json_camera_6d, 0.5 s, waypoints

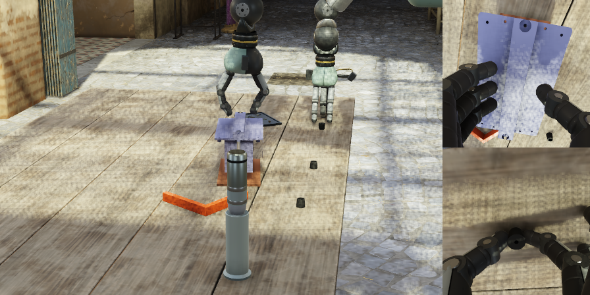R 319 -111 2249, 1 96 29, -20 29 -94, 13, tips 0 -16 144, 23 77 145, 0 14 146, -23 78 145. L 47 -96 1725, -5 95 30, 100 4 4, 42, tips 0 31 145, 23 -29 147, 0 -29 147, -23 -28 146. Camera 568, -1 -96 -29
{"right": {"position": [0.319, -0.111, 2.249], "rotation": [0.980, 0.049, -0.192, -0.198, 0.289, -0.937], "gripper": 0.013, "thumb": [0.000, -0.016, 0.144], "index": [0.023, 0.077, 0.145], "middle": [0.000, 0.014, 0.146], "ring": [-0.023, 0.078, 0.145]}, "left": {"position": [0.047, -0.096, 1.725], "rotation": [-0.031, -0.302, 0.953, 0.998, 0.039, 0.044], "gripper": 0.042, "thumb": [0.000, 0.031, 0.145], "index": [0.023, -0.029, 0.147], "middle": [0.000, -0.029, 0.147], "ring": [-0.023, -0.028, 0.146]}}

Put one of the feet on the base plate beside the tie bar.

{"right": {"position": [0.319, -0.111, 2.248], "rotation": [0.980, 0.048, -0.192, -0.198, 0.290, -0.936], "gripper": 0.000, "thumb": [0.000, -0.009, 0.142], "index": [0.023, 0.078, 0.145], "middle": [0.000, 0.001, 0.141], "ring": [-0.023, 0.078, 0.145]}, "left": {"position": [0.061, -0.118, 1.721], "rotation": [-0.552, -0.491, 0.674, 0.832, -0.266, 0.487], "gripper": 0.042, "thumb": [0.000, 0.031, 0.145], "index": [0.023, -0.028, 0.146], "middle": [0.000, -0.029, 0.146], "ring": [-0.023, -0.029, 0.146]}}
